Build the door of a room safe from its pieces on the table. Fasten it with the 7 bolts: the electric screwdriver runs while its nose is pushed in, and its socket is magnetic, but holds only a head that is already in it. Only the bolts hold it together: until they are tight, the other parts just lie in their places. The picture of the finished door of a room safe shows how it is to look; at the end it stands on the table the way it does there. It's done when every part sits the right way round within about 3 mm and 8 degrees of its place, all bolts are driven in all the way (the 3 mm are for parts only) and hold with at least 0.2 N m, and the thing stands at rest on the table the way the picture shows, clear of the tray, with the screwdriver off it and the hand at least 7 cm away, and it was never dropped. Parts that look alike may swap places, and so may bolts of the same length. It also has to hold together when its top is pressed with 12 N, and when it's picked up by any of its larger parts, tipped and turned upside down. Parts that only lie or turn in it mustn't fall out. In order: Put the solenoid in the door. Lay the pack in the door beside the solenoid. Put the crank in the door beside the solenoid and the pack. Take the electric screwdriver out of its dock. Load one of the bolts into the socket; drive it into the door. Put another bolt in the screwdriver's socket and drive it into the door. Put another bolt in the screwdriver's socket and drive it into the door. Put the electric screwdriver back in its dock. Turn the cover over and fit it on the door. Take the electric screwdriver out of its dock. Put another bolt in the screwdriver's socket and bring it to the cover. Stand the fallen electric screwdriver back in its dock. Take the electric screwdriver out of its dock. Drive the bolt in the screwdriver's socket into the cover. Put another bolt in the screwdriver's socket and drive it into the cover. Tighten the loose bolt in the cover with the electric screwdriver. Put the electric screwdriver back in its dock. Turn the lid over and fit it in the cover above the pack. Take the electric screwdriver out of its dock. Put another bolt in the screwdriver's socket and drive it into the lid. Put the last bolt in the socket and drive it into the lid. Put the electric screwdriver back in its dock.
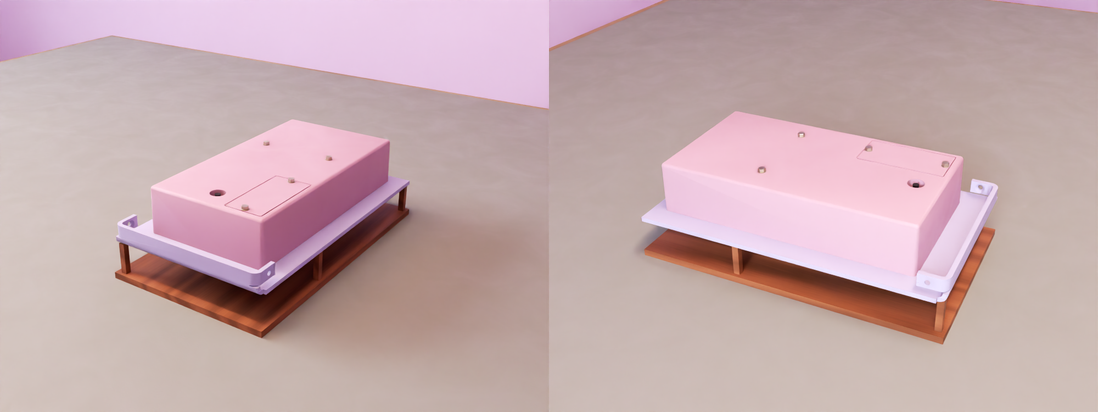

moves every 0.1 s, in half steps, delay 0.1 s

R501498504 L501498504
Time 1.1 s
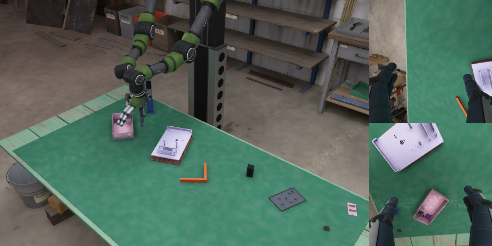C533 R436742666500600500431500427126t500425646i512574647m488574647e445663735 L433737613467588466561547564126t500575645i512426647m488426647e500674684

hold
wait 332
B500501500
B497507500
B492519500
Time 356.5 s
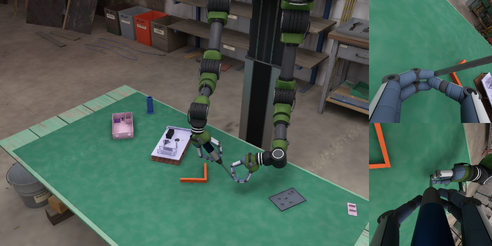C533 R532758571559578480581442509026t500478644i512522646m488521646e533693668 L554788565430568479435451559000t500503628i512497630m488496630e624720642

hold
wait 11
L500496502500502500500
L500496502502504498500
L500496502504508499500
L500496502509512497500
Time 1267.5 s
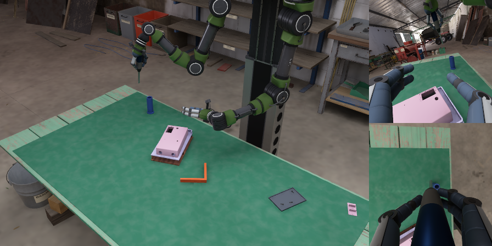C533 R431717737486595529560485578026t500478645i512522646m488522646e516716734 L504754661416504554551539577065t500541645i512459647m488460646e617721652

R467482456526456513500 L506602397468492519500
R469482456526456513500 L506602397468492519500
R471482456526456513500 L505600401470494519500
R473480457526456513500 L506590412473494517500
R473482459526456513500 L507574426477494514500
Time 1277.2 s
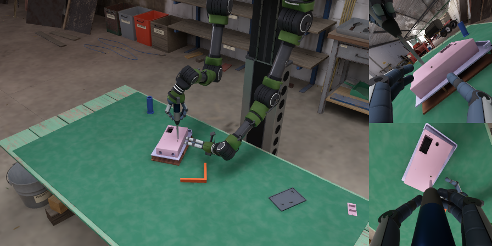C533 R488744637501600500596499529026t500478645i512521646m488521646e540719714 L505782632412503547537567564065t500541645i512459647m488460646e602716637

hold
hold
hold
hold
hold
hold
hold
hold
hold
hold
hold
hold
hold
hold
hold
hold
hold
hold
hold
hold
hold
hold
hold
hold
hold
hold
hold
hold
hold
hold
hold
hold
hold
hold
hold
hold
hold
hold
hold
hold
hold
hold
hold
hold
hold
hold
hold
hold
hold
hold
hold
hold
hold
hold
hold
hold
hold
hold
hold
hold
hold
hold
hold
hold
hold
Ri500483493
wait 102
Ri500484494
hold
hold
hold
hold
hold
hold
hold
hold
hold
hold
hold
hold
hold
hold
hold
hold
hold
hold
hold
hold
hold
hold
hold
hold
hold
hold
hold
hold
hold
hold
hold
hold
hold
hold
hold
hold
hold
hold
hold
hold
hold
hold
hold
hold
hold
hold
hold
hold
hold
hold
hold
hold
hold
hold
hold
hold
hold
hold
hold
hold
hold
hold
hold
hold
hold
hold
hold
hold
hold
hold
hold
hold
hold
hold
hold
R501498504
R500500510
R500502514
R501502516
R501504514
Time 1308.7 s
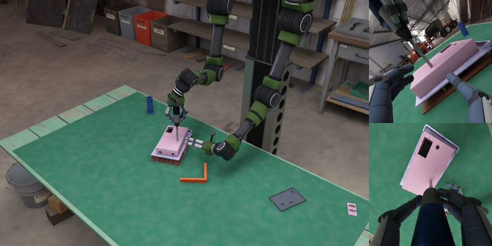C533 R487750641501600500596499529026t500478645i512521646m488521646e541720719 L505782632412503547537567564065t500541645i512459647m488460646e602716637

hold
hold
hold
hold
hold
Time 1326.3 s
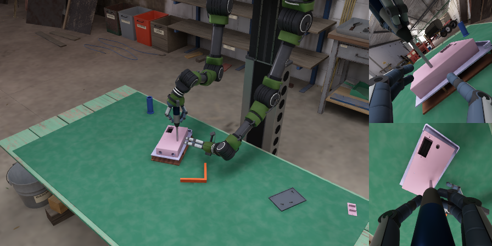C533 R487750640501600500596499529026t500478645i512521646m488521646e541720719 L505782632412503547537567564065t500541645i512459647m488460646e602716637

hold
hold
hold
hold
hold
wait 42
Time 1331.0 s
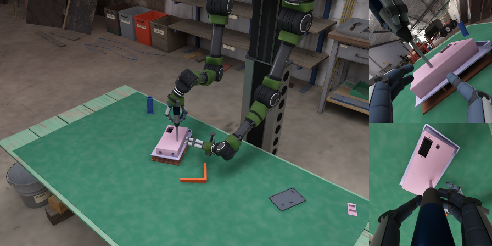C533 R487750640501600500596499529026t500478645i512521646m488521646e541720719 L505782632412503547537567564065t500541645i512459647m488460646e602716637

hold
hold
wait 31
R502494502
R502492502
R502490502
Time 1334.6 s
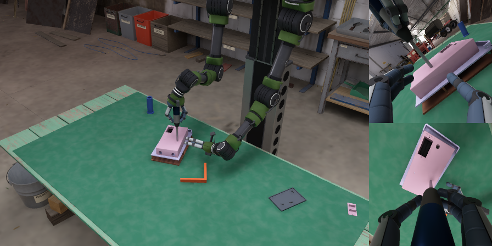C533 R487750640501600500596499529026t500478645i512521646m488521646e541720719 L505782632412503547537567564065t500541645i512459647m488460646e602716637

R502490502
R502490500
hold
R502492500
R502492502
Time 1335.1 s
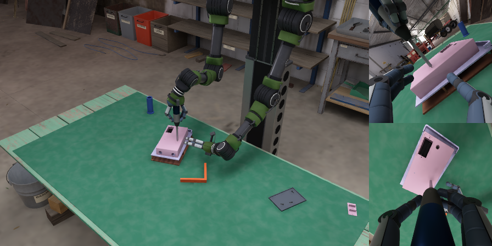C533 R487749640501600500596499529026t500478645i512521646m488521646e541720719 L505782632412503547537567564065t500541645i512459647m488460646e602716637

R502492502
hold
R500494500
hold
R498496500
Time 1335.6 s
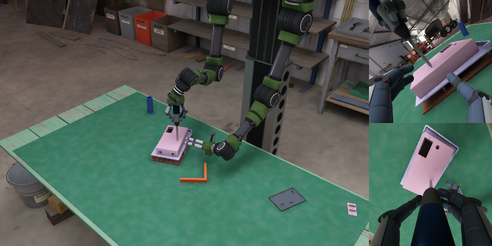C533 R487749640501600500596499529026t500478645i512521646m488521646e541720718 L505782632412503547537567564065t500541645i512459647m488460646e602716637

R496496499
R496496499
R496496499
Rt500520493
R498496500
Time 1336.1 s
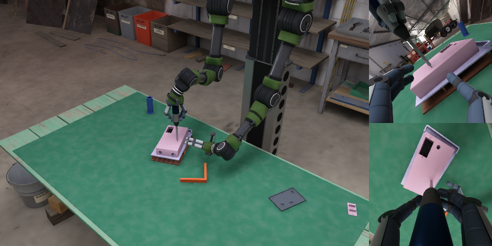C533 R486748640501600500596499529026t500478645i512521646m488521646e541720718 L505782632412503547537567564065t500541645i512459647m488460646e602716637

hold
hold
R502498500500500502500
Rt500520492
hold
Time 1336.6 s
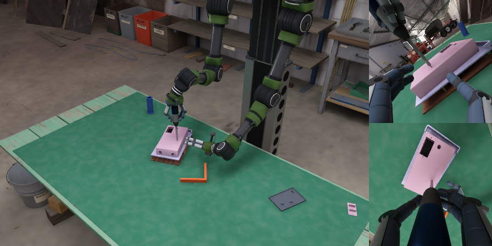C533 R486749640501600500596499529026t500478645i512521646m488521646e540720717 L505782632412503547537567564065t500541645i512459647m488460646e602716637

R502496502
hold
hold
hold
hold
hold
hold
hold
hold
hold
hold
Ri500485495
hold
hold
hold
hold
hold
hold
hold
hold
hold
hold
hold
hold
hold
hold
hold
hold
hold
hold
hold
hold
hold
hold
hold
hold
hold
hold
hold
hold
hold
hold
hold
Rt500521492
hold
hold
hold
hold
hold
hold
hold
hold
hold
hold
hold
hold
hold
hold
hold
hold
hold
hold
hold
hold
hold
hold
hold
hold
Rt500521491
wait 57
Rm500484495
hold
hold
hold
hold
hold
hold
hold
hold
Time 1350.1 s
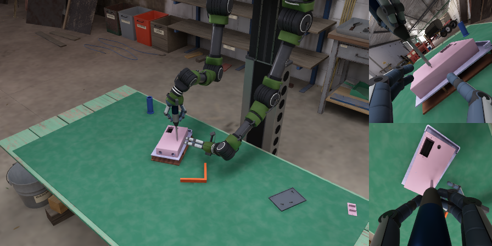C533 R486749640500600500596500529026t500478645i512521646m488521646e541720718 L505782632412503547537567564065t500541645i512459647m488460646e602716637

hold
hold
hold
hold
hold
Ri500486496
hold
hold
Ri500485495
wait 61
R502494502
hold
hold
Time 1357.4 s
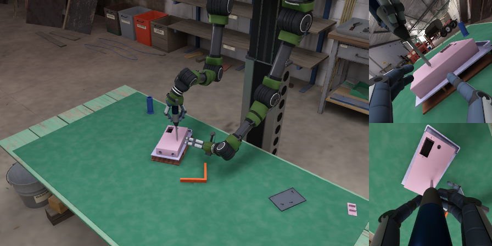C533 R486748640500600500596499529026t500478645i512521646m488521646e541720718 L505782632412503547537567564065t500541645i512459647m488460646e602716637

hold
hold
R502496500m500483494
hold
hold
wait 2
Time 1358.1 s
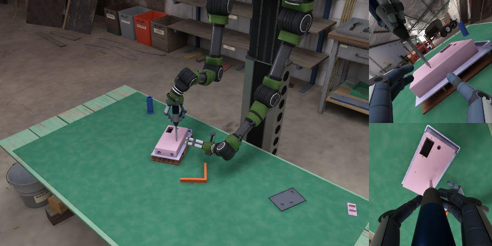C533 R486748640500600500596500529026t500479645i512522646m488521646e541720718 L505782632412503547537567564065t500541645i512459647m488460646e602716637

hold
hold
hold
hold
hold
hold
hold
hold
hold
hold
hold
hold
hold
hold
hold
hold
hold
hold
hold
hold
hold
hold
hold
hold
Rt500520492
hold
hold
hold
hold
Ri500484495
hold
hold
hold
hold
hold
hold
hold
hold
hold
hold
hold
hold
hold
hold
hold
hold
hold
hold
hold
hold
hold
hold
hold
hold
hold
hold
hold
hold
hold
Ri500484494
hold
hold
hold
hold
hold
hold
hold
hold
hold
hold
hold
hold
hold
hold
hold
hold
hold
hold
hold
hold
hold
hold
hold
hold
hold
hold
hold
hold
hold
hold
hold
hold
hold
hold
hold
hold
hold
hold
hold
hold
hold
hold
hold
hold
hold
hold
hold
hold
hold
hold
hold
hold
hold
hold
hold
hold
hold
hold
hold
hold
hold
Rt500519493
hold
hold
hold
hold
hold
hold
hold
hold
hold
hold
hold
hold
hold
hold
hold
hold
hold
hold
hold
hold
hold
Rm500482493
hold
hold
hold
hold
hold
hold
hold
hold
hold
hold
hold
hold
hold
hold
hold
hold
hold
hold
hold
hold
hold
hold
hold
hold
hold
hold
hold
hold
hold
hold
hold
hold
hold
Ri500483494
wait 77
Rm500483494
hold
hold
hold
hold
hold
hold
hold
hold
hold
hold
hold
hold
hold
hold
hold
hold
hold
hold
hold
hold
hold
hold
hold
hold
hold
hold
hold
hold
hold
hold
hold
hold
hold
hold
hold
hold
hold
hold
hold
hold
hold
hold
hold
hold
hold
hold
hold
hold
hold
hold
hold
hold
hold
hold
hold
hold
hold
hold
hold
hold
hold
hold
hold
Ri500483493
hold
hold
Rt500519493
hold
hold
hold
Ri500483494
hold
hold
hold
hold
hold
hold
hold
hold
hold
hold
hold
hold
hold
hold
hold
hold
hold
hold
hold
hold
hold
hold
hold
hold
hold
hold
hold
hold
hold
hold
hold
hold
hold
hold
hold
hold
hold
hold
hold
hold
hold
hold
hold
hold
hold
hold
hold
hold
hold
hold
hold
hold
hold
hold
hold
hold
hold
hold
hold
hold
hold
hold
hold
hold
hold
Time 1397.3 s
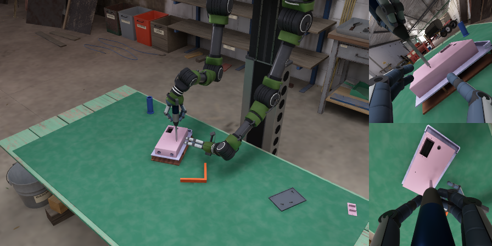C533 R486748640500600500596500529026t500478645i512521646m488521646e541720718 L505782632412503547537567564065t500541645i512459647m488460646e602716637

hold
hold
hold
hold
hold
hold
hold
hold
hold
hold
hold
hold
hold
Rm500482493
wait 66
Ri500484494
hold
hold
hold
hold
hold
hold
hold
hold
hold
hold
hold
hold
hold
hold
hold
hold
hold
hold
hold
hold
hold
hold
hold
hold
hold
hold
hold
hold
hold
hold
hold
hold
hold
hold
hold
hold
hold
hold
hold
hold
hold
hold
hold
hold
hold
hold
hold
hold
hold
hold
R502490502 L502498500498498498500
R502476502 L500498498497494493500
R495460507 L498498498494488487500
R480450523 L497500495490480478500
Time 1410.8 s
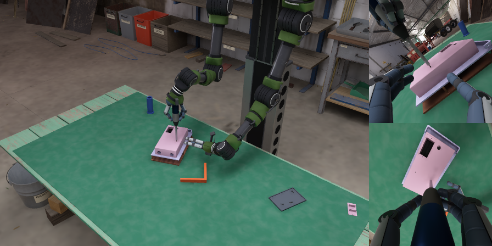C533 R486747640500600500596500529026t500478645i512521646m488521646e540720717 L504782632411505546537567564065t500541645i512459647m488460646e604716638

R462448540 L495500493487474471500
R447456556 L494498491483470469500
R436466564 L492498490484468467500
R431478569 L490498490484468467500
R429484571 L490500490484468467500
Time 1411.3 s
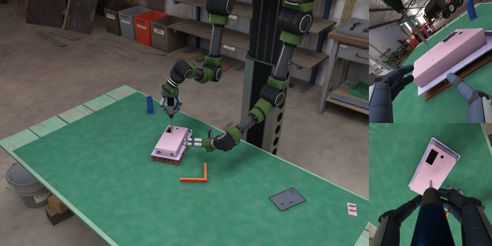C533 R477739648500600500596500529026t500478645i512521646m488521646e538720718 L503783630408527528539565565065t500541645i512459647m488460646e613720647

R429490571 L490498488484468467500
R429490571 L490498488484468467500
R433492569 L490498488484466465500
R440492562 L488500488484466465500
R450492552 L488500488484466465500
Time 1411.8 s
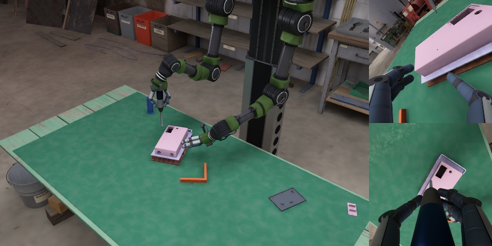C533 R463737661501600500596499529026t500478645i512521646m488521646e535720721 L501784627413550505540563566065t500541645i512459647m488460646e616721651

R463492538 L488500490484468467500
R480494523 L488500490484468467500
L488500488482468466500
L488502488482468464500
L488502488482468464500
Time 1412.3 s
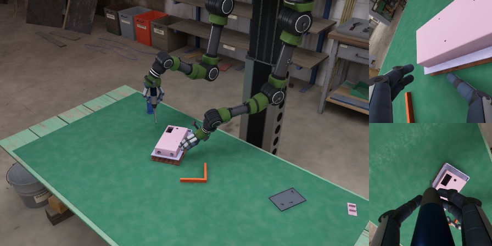C533 R457737667500600500596500529026t500478645i512521646m488521646e534720721 L498785624429568481540561568065t500541645i512459647m488460646e610720651

L488502488484468465500
L488500488484468465500
L488502488484468465500
L490502488486470467500
L492500490487472471500
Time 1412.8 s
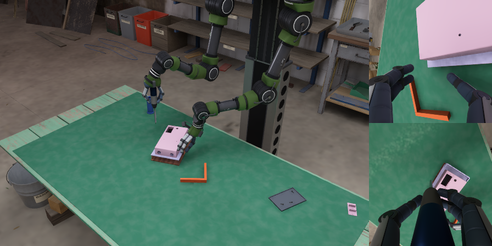C533 R457737668500600500596500529026t500478645i512521646m488521646e534720721 L496786621453579460540559570065t500541645i512459647m488460646e597716650

L493498493488478476500
L495498495491482482500
L497498495494488489500
hold
hold
